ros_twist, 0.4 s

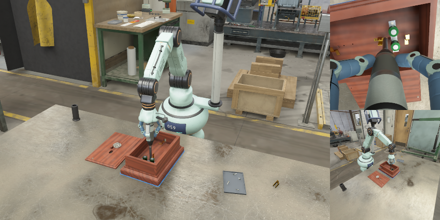R 498 48 169, -1 2 -100, 74 -67 -2, 29, tips 0 -23 144, 21 12 144, -18 9 143. Base. Camera 1561 565 907, -82 -34 -45, -39 92 2

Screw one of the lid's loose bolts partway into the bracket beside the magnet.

twist: {linear: {x: 0.000, y: 0.000, z: -0.003}, angular: {x: 0.00, y: 0.00, z: 0.00}}
gripper: {position: 0.015}
thumb: {thumb_x: 0.000, thumb_y: 0.000, thumb_z: 0.000}
index: {index_x: 0.000, index_y: 0.000, index_z: 0.000}
middle: {middle_x: 0.000, middle_y: 0.000, middle_z: 0.000}
cmd_vel: {linear: {x: 0.000, y: 0.000}, angular: {z: 0.000}}
